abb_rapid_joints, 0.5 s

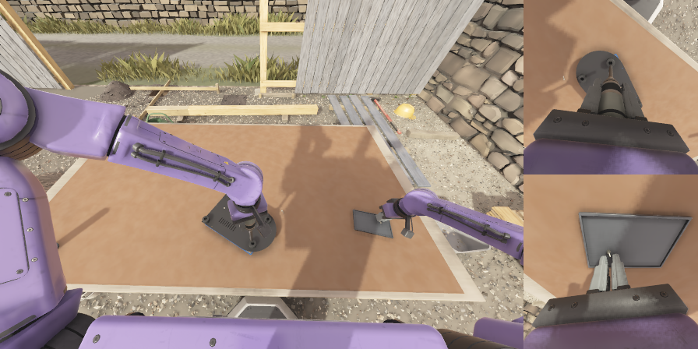R joints 100 77 46 91 -78 -50 27, 479 -495 25, 21 0 -98, 0 100 0, 10. L joints 137 14 47 122 -39 -56 112, 358 44 203, -2 0 -100, -35 94 0, 34. Torso joints 769. Base. Camera 127 1 720, 64 1 -77, 2 -100 0
T_ROB_R: MoveAbsJ [99.6,77.2,45.8,90.6,-78.2,-50.2,27.2], vmax, fine, tool0;
T_ROB_R: g_MoveTo 9.7;
T_ROB_L: MoveAbsJ [137.3,13.6,47.3,122.4,-39.3,-56.5,111.7], vmax, fine, tool0;
T_ROB_L: g_MoveTo 34.2;
Set_torso [769.3];
Set_base [0.0,0.0,0.0];

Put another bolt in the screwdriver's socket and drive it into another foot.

T_ROB_R: MoveAbsJ [98.6,76.0,45.4,89.6,-78.2,-48.6,27.3], vmax, fine, tool0;
T_ROB_R: g_MoveTo 9.8;
T_ROB_L: MoveAbsJ [137.4,13.7,47.3,122.5,-39.2,-56.6,111.7], vmax, fine, tool0;
T_ROB_L: g_MoveTo 9.9;
Set_base [-0.1,0.0,0.0];
